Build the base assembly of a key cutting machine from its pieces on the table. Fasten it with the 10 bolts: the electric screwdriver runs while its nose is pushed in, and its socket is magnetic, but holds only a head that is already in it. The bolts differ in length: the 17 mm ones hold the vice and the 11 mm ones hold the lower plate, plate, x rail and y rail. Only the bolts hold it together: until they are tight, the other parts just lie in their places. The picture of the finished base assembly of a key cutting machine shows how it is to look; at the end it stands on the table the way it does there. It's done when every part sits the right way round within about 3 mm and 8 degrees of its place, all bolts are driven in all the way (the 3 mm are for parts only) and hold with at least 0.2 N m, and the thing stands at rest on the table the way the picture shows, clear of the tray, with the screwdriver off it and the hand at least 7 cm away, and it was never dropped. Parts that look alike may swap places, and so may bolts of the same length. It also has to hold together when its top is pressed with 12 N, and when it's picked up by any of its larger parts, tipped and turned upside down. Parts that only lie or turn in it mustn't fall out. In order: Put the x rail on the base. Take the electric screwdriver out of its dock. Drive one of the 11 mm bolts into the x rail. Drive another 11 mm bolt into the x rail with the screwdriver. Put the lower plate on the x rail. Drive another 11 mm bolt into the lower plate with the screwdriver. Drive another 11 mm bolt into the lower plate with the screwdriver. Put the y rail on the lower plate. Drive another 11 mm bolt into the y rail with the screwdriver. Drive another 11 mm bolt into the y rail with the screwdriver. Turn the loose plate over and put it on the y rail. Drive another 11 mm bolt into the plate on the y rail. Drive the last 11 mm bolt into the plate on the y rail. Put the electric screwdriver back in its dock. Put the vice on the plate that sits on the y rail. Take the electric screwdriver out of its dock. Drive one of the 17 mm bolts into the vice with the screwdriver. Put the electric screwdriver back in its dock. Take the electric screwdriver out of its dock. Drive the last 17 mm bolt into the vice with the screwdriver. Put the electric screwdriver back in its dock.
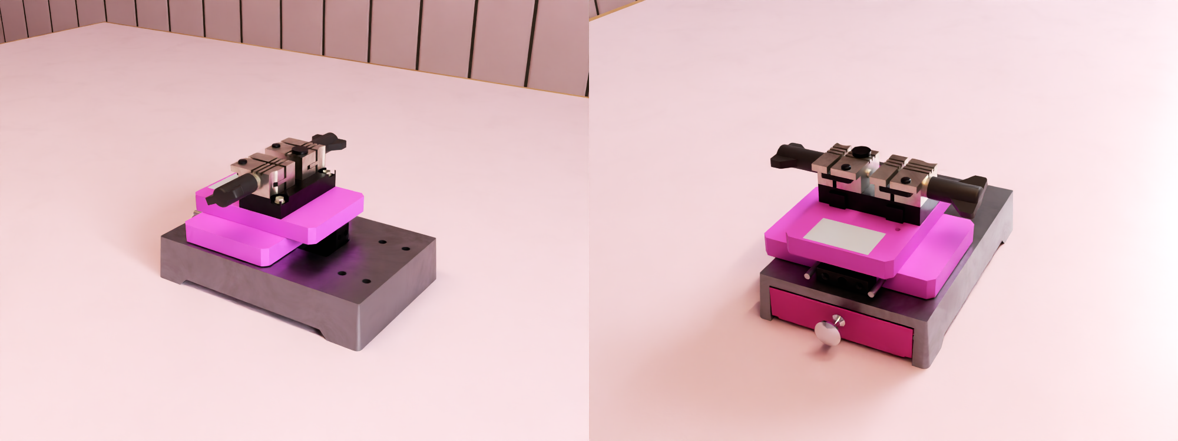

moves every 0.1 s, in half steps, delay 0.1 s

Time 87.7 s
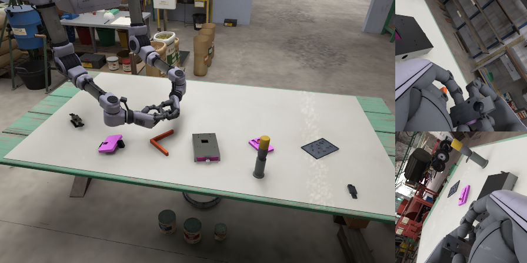C536 R460671531565500576574526438011t515528609i522565609m505545563r488543556l472540551e355628555 L458677529426514435434472570011t515473608i522438610m505456564r488458556l472461552e423627625

Lt502494498m500499499
Rt500496500i500504500m500499502r500499502l500499502
Rt500493500i500506500m500499506r500499505l500499504
Rm500498507r500499505l501498505
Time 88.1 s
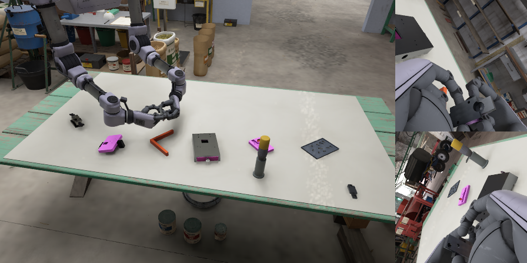C536 R460671531565500576574526438015t515526609i523568609m505544564r488542557l472539552e355628555 L458677529426514435434472570012t515473608i522438610m505455563r488457556l472460551e423627625

Rm500499507r500499505l500499505
Rm500500505r500499505l500499504
Rm500501504r500499504
R498500499r500499503
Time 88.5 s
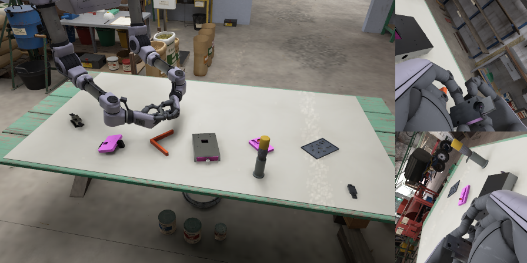C536 R460671531565500576574526438022t515521609i523572610m505543572r489541564l473538558e355628555 L458677529426514435434472570012t515473608i522438610m505455562r488457556l472460551e423627625

R494500493l500500501
R489500486
R480500474
R473502465
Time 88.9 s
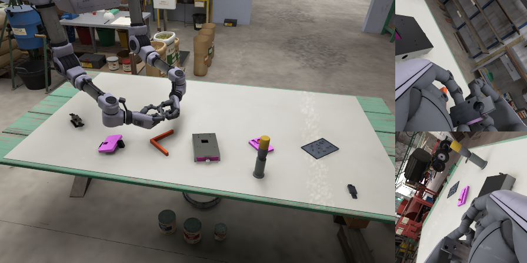C536 R458671529565500576574526438022t515520609i523572610m505544574r489540566l473537559e354628554 L458677529426514435434472570012t515473608i522438610m505455562r488457556l472460551e423627625

R471500464
R472500467
R479500478
R487500487
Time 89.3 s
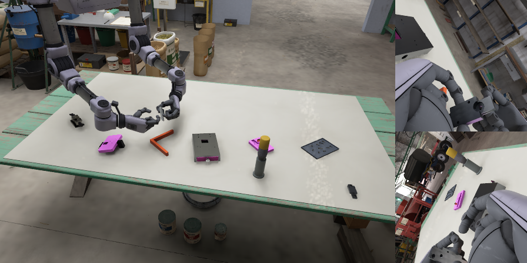C536 R452672522565500576574526438022t515520609i523572610m505544574r489540566l473538560e349628548 L458677529426514435434472570012t515473608i522438610m505455562r488457556l472460551e423627625

hold
hold
hold
hold
hold
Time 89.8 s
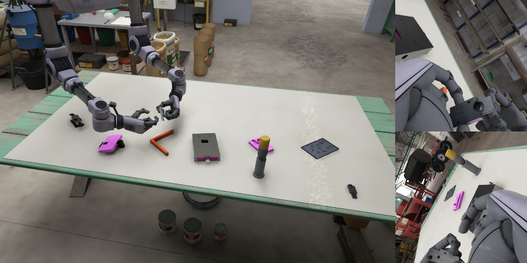C536 R451672520565500576574526438022t515520609i523572610m505544574r489540566l473538560e348628547 L458677529426514435434472570012t515473608i522438610m505455562r488457556l472460551e423627625

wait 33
Lt502494497
hold
hold
Lt502494498
hold
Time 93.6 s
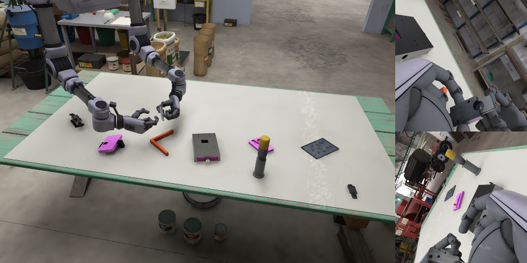C536 R451672520565500576574526438022t515520609i523572610m505544574r489540566l473538560e348628547 L458677529426514435434472570011t516473608i522438610m505455562r488457556l472460551e423627625

B501499498
B509496488
B522489472
B534482454
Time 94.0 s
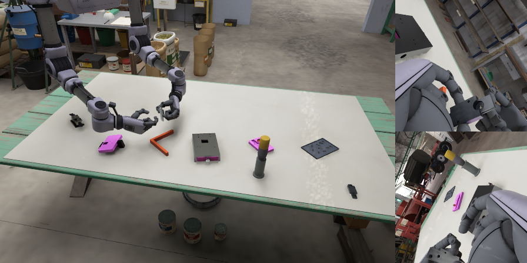C536 R450672519566500576573526437022t515520609i523572610m505544574r489540566l473538560e348628546 L457678528425514436435472570012t516473608i522438610m505455562r488457556l472460551e424627623

R502496489 B543477442
B545476439
L500500500 B542478444
B534482454
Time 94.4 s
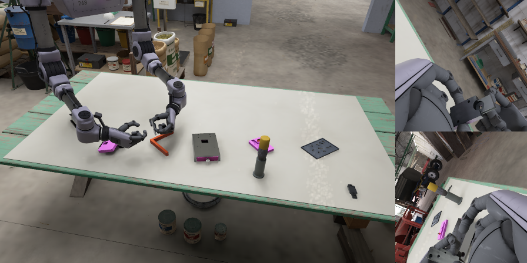C536 R443671489576500564562526426022t515520609i523572610m505544574r489540566l473538560e345628533 L451677496416513448446472580012t516473608i522438610m505455562r488457556l472460551e433627598

B522489471
hold
hold
hold
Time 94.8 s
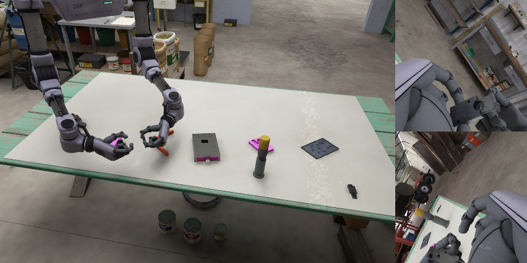C536 R436671472582500557555526420022t515520609i523572610m505544574r489540566l473538560e343628525 L445677478411513457455472585012t516473608i522438610m505455562r488457556l472460551e436627581

hold
hold
hold
hold
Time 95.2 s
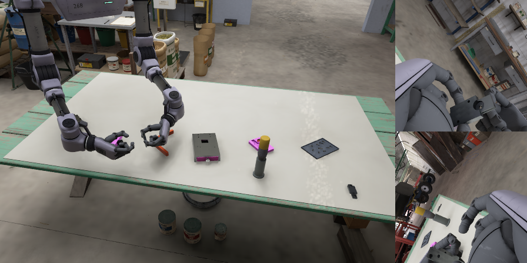C536 R436671473582500557555526421022t515520609i523572610m505544574r489540566l473538560e343628526 L445677480411514456454472584012t516473608i522438610m505455562r488457556l472460551e436627582

hold
Lt501495498
hold
hold
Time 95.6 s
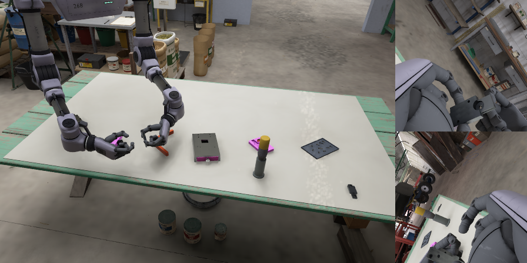C536 R436671473582500557555526421022t515520609i523572610m505544574r489540566l473538560e343628526 L445677480411514456454472584012t516473608i522438610m505455562r488457556l472460551e436627582

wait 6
R498500499498500500500 L502500501500500498500
R491498496492500502500 L511502504501500494500
R482496492483500506500 L522504507503502485500
R468492485468500512500 L540506513504502472500
R454488478455498517500 L558508519507504459500
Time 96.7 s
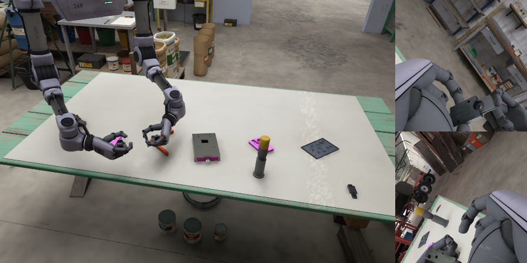C536 R434671472582505557555522419022t515520609i523572610m505544574r489540566l473538560e341628526 L447678481412519457453474584012t516473608i522438610m505455562r488457556l472460551e437627582

R445486474447494520500 L571510525509506451500
R442484472442492524500 L582508524510508446500
R442484470438490525500 L584510526510510444500t501495499
R442486470438486525500 L584512526511510442500
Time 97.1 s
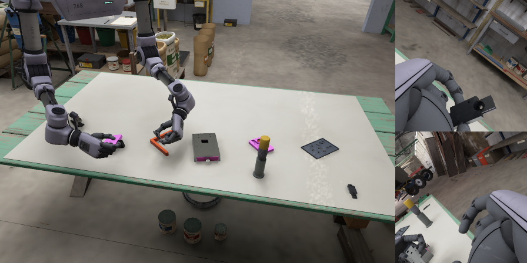C536 R423670467577538551556499417022t515520609i523572610m505544574r489540566l473538560e331627528 L462681486422550462450486585012t516473608i522438610m505455562r488457556l472460551e440627585

R442486470442482526500 L583514522514512443500i500508496
R444488470445480527500 L583516520514514445500
R446488469445478529500 L585516521516516445500t501494498
R446488471446476533500 L585516523518516445500
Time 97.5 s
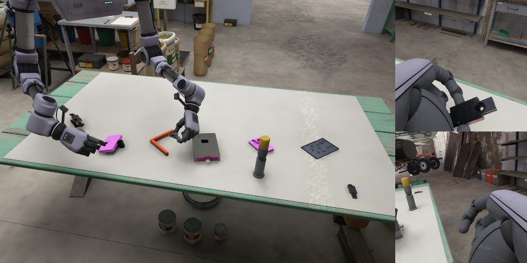C536 R409668460560572535568476431022t515520609i523572610m505544574r489540566l473538560e322625527 L482685491447581474454498589012t516474609i522438610m505455562r488457556l472460551e445627585

R444488472448474535500 L584516524518516445500
R445490476455472535500 L579518523519516448500
R448492479459474534500 L567524523519516457500
R457494481466478530500 L554526518515512466500
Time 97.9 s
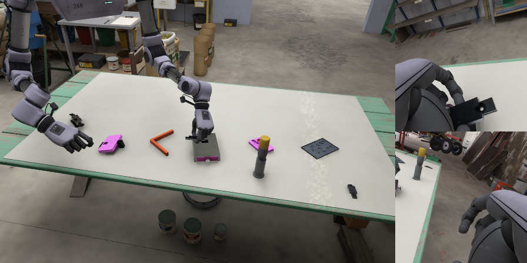C536 R396666453534593512586474457022t515520609i523572610m505544574r489540566l473538560e315623524 L501690497480598491466502594012t515474609i522438609m505455562r488457556l472460551e449626582

R468496487476482522500 L538530512511508475500
R482496492485488514500 L522530505507504484500
R491498496 L509522502
L500514502
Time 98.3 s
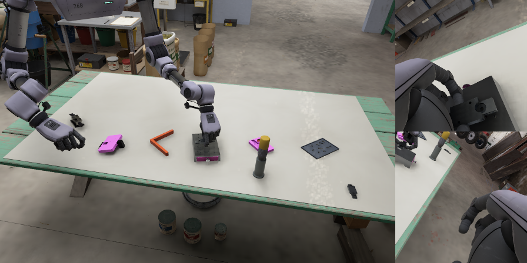C536 R388665449518598496595482473022t515520609i523572610m505544574r489540566l473538560e312622523 L511696500499600500473500596012t515474609i522438609m505455562r488457556l472460551e452625579

L499508502
hold
L500500500
hold
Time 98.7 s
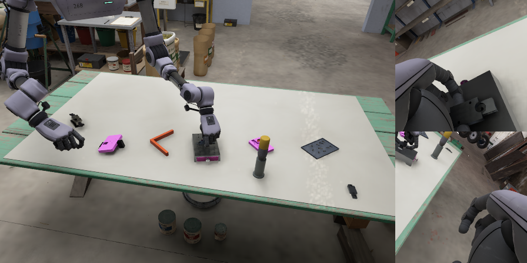C536 R388665449517598496595482474022t515520609i523572610m505544574r489540566l473538560e312621523 L511698501500600500473500596012t515474609i522438609m505455562r488457556l472460551e452625579

hold
hold
hold
hold
Li499507497
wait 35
Lt502493497
hold
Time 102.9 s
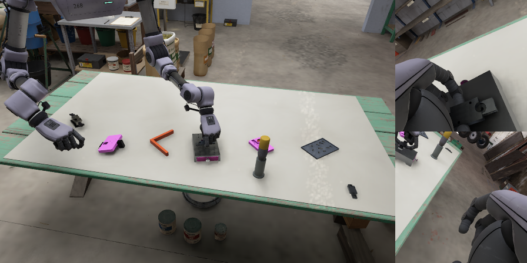C536 R388665449517598496595482474022t515520609i523572610m505544574r489540566l473538560e312621523 L511698501500600500472500596012t515474609i522438610m505455562r488457556l472460551e452625578

hold
Lt501494498i499506497
hold
hold
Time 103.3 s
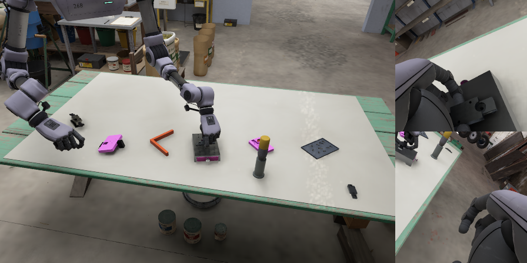C536 R388665449517598496595482474022t515520609i523572610m505544574r489540566l473538560e312621523 L511698501500600500472500596012t516473608i522438610m505455562r488457556l472460551e452625578

Li499507497
hold
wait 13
L500500500500500502500
L502502500501500504500
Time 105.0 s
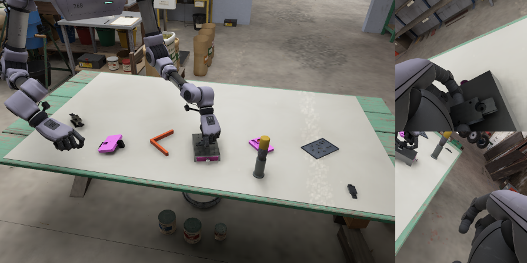C536 R388665449517598496595482474022t515520609i523572610m505544574r489540566l473538560e312621523 L511698501499600500472500596012t515473608i522438610m505455562r488457556l472460551e452625578

L504504499499500506500
L506504499500498508500
L506506499500498510500
L505508497500498508500
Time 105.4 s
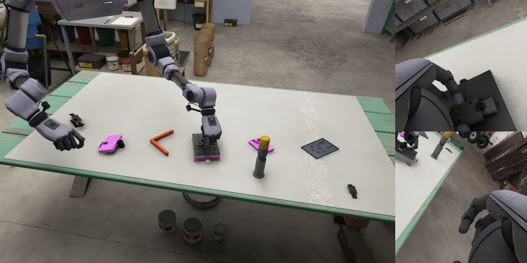C536 R388665449517598496595482474022t515520609i523572610m505544574r489540566l473538560e312621523 L511699500494600500472498596012t515473608i522438610m505455562r488457556l472460551e454624578

L503508497499500506500
L501506498
hold
L500502500
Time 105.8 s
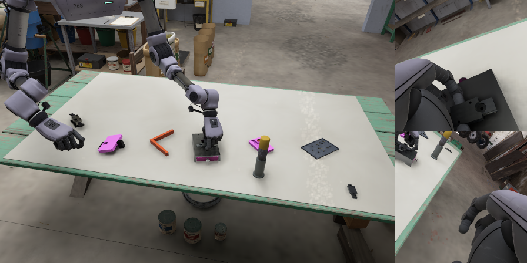C536 R388665449517598496595482474022t515520609i523572610m505544574r489540566l473538560e312621523 L512701500490600500472497596012t515473608i522438610m505455562r488457556l472460551e457623576

hold
hold
hold
hold
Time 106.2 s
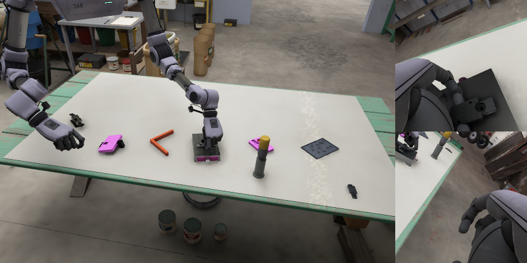C536 R388665449517598496595482474022t515520609i523572610m505544574r489540566l473538560e312621523 L512701500491600500472498596012t515473608i522438610m505455562r488457556l472460551e457623576

hold
L498502500
hold
L498506500
L500508500500498502500
L500498500500500500500
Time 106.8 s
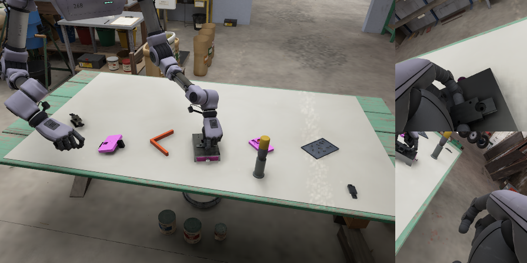C536 R388665449517598496595482474022t515520609i523572610m505544574r489540566l473538560e312621523 L511701500491600500472498596012t515473608i522438609m505455562r488457556l472460551e457623576

L500498502
L500500500500500500500
hold
hold
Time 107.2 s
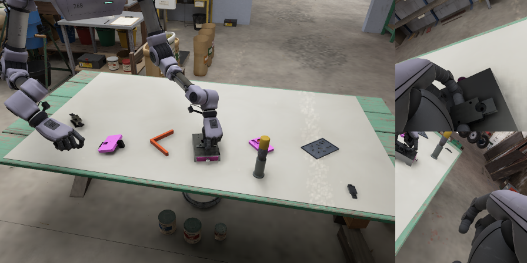C536 R388665449517598496595482474022t515520609i523572610m505544574r489540566l473538560e312621523 L511701500490600500472498596012t515473608i522438610m505455562r488457556l472460551e457623576

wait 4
L500502502502498501500
L499504504
L499504502500496500500
hold
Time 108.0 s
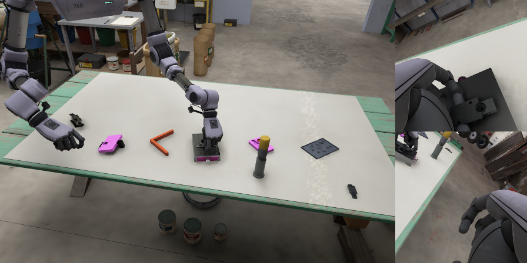C536 R388665449517598496595482474022t515520609i523572610m505544574r489540566l473538560e312621523 L511701500490599500470497595012t515473608i522438609m505455562r488457556l472460551e457623576

L498504500500502500500
L498504499502504500500
L500504500502504500500
L500504500500504500500
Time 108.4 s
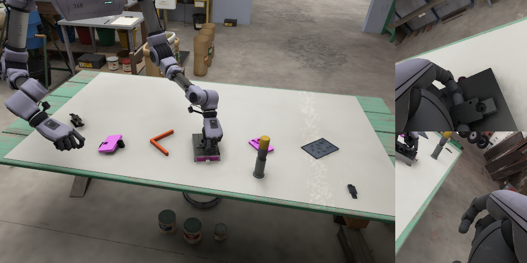C536 R388665449517598496595482474022t515520609i523572610m505544574r489540566l473538560e312621523 L511701500490600500471497596012t515473608i522438609m505455562r488457556l472460551e457623575

L502502501500500500500
L502502501500496502500
L500502502500496500500
L500502502500496500500
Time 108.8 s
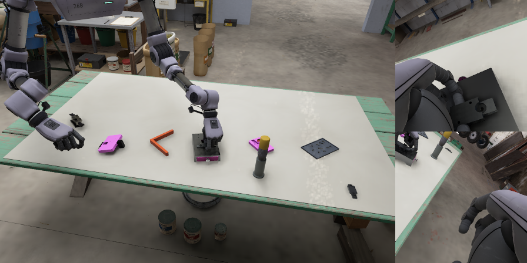C536 R388665449517598496595482474022t515520609i523572610m505544574r489540566l473538560e312621523 L512701500490599500471497596012t515473608i522438609m505455562r488457556l472460551e458623575

L499502502502500500500
L498502500502504500500
hold
hold
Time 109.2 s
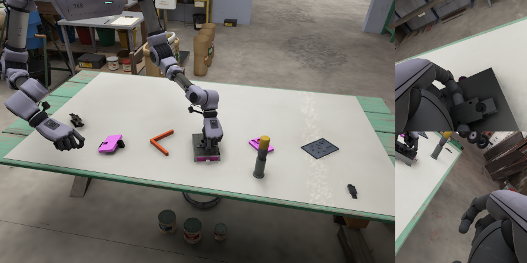C536 R388665449517598496595482474022t515520609i523572610m505544574r489540566l473538560e312621523 L512701500490600500471497596012t515473608i522438609m505455562r488457556l472460551e457623575

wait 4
L497504503
L495504503498500500500
L495504503498498500500
L494504501500494500500
L496504499
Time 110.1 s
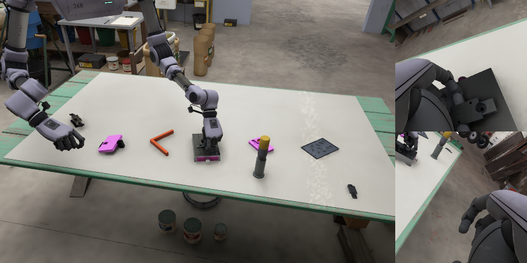C536 R388665449517598496595482474022t515520609i523572610m505544574r489540566l473538560e312621523 L511701500490600499470498595012t515473608i522438609m505455562r488457556l472460551e457623576

L498504500500502502500
L500504500500508502500
L500504502502510500500
hold
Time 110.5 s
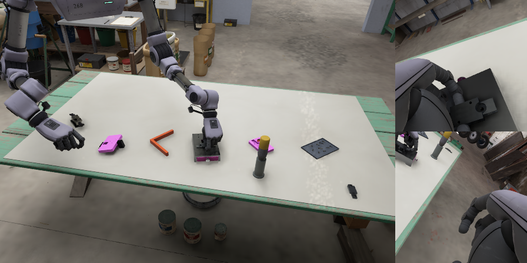C536 R388665449517598496595482474022t515520609i523572610m505544574r489540566l473538560e312621523 L511701500490599500472498596012t516473608i522438609m505455562r488457556l472460551e457623576

L499504504500498500500i500506498
L499504504500492500500
L499502504500490500500
L497504503
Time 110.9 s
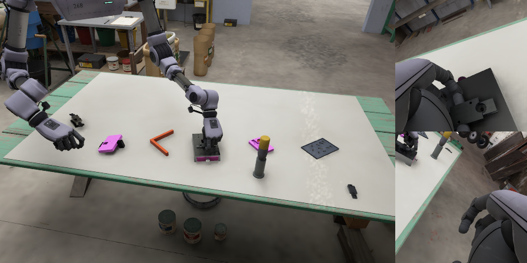C536 R388665449517598496595482474022t515520609i523572610m505544574r489540566l473538560e312621523 L511701500490600499470498595012t515473608i522438609m505455562r488457556l472460551e457623576

L498504500500502500500
L498504500502506500500
hold
hold
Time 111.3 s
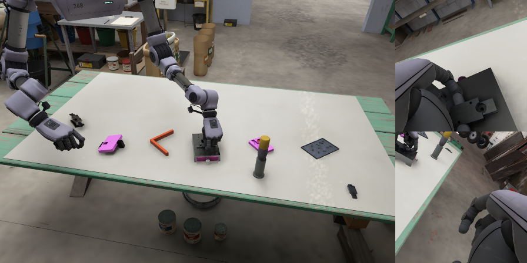C536 R388665449517598496595482474022t515520609i523572610m505544574r489540566l473538560e312621523 L511701500491600500471498596012t515473608i522438609m505455562r488457556l472460551e457623576

L498504500500500502500
hold
hold
hold
hold
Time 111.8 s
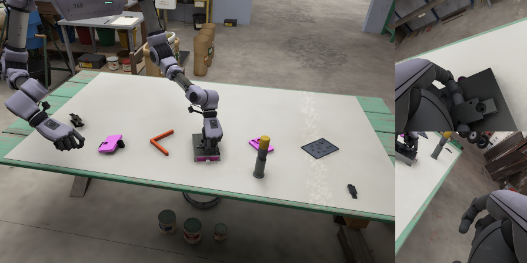C536 R388665449517598496595482474022t515520609i523572610m505544574r489540566l473538560e312621523 L511701500490599500471497596012t515473608i522438609m505455562r488457556l472460551e457623576

hold
L500502500t501493497
L500502500500498500500
L500504502500494500500
L500504502500498500500
L499502502500504500500
L497502503502508500500
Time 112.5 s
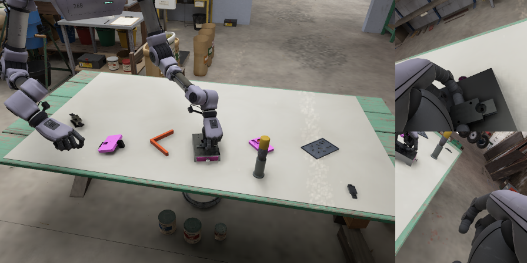C536 R388665449517598496595482474022t515520609i523572610m505544574r489540566l473538560e312621523 L511701500490599499470498595011t515473608i522438609m505455562r488457556l472460551e457623576

L497504503502510500500
L496504501500504500500t502494498
L496504499500496500500
L498504499500492500500
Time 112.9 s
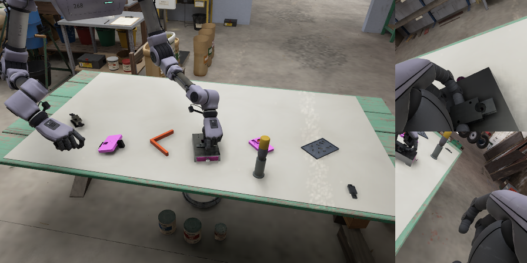C536 R388665449517598496595482474022t515520609i523572610m505544574r489540566l473538560e312621523 L511701500490600500473498596011t515473608i522438609m505455562r488457556l472460551e458623576

L499504496500490502500
L500504498500496500500
L502502500500504500500
L500502502500508500500
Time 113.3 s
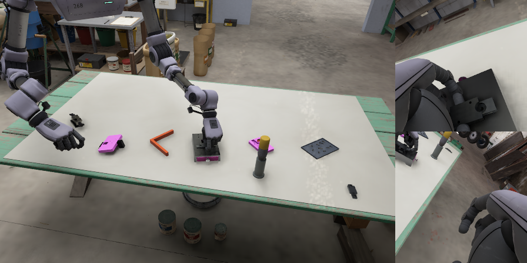C536 R388665449517598496595482474022t515520609i523572610m505544574r489540566l473538560e312621523 L511701500490600499470498595012t516473608i522438609m505455562r488457556l472460551e457623576

L501502504502508500500
hold
L499504504500496500500
L497504505500492500500
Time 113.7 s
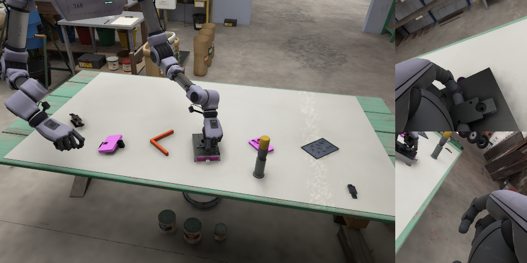C536 R388665449517598496595482474022t515520609i523572610m505544574r489540566l473538560e312621523 L512701500490600500473497596012t516473608i522438609m505455562r488457556l472460551e458623576

L495504503500492500500
hold
L496504499502504501500
L497504497502508501500
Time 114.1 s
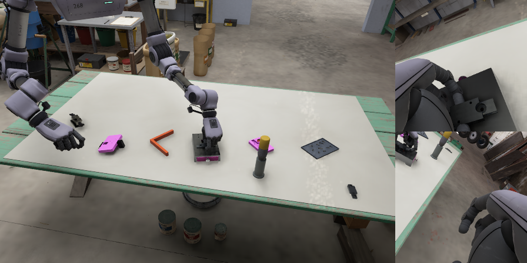C536 R388665449517598496595482474022t515520609i523572610m505544574r489540566l473538560e312621523 L511701500490600499469498595012t516473608i522438609m505455562r488457556l472460551e456623576

L499504496500508500500
hold
L499502502500496500500
hold
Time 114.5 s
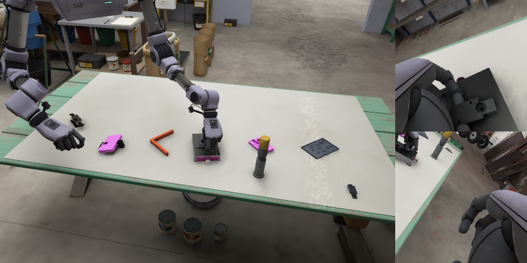C536 R388665449517598496595482474022t515520609i523572610m505544574r489540566l473538560e312621523 L511701500490600500473498596012t516473608i522438609m505455562r488457556l472460551e458622575

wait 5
L500504502
L502504501
L503504503502498500500
L503502505502494500500
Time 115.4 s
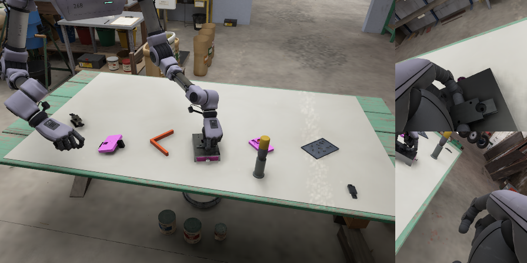C536 R388665449517598496595482474022t515520609i523572610m505544574r489540566l473538560e312621523 L511701500490600500472498596012t516473608i522438609m505455562r488457556l472460551e457623576

L499502506500494500500
L497504505500498500500
L496504501500506500500
L496504499502510501500
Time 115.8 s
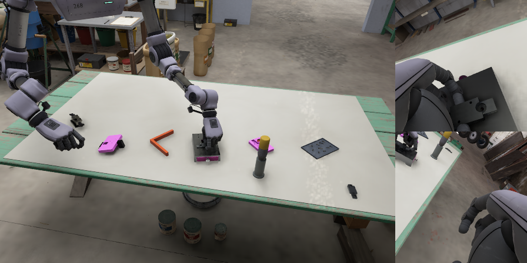C536 R388665449517598496595482474022t515520609i523572610m505544574r489540566l473538560e312621523 L511701501490600499469498595012t516473608i522438609m505455562r488457556l472460551e456623576

L495502497502508501500
L497504497500500500500
L499504496500494500500
L501504498500492500500i500505499
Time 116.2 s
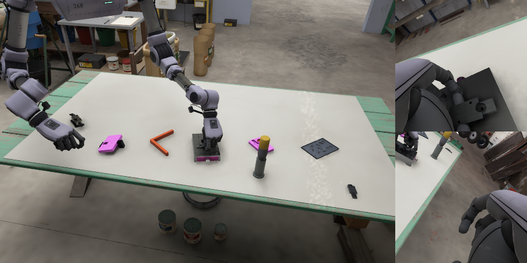C536 R388665449517598496595482474022t515520609i523572610m505544574r489540566l473538560e312621523 L511701500490600500472497596012t516473608i522438609m505455562r488457556l472460551e457623575

L504502499500492500500
L503502503500498500500
L503502505500506500500
L501502506502508500500
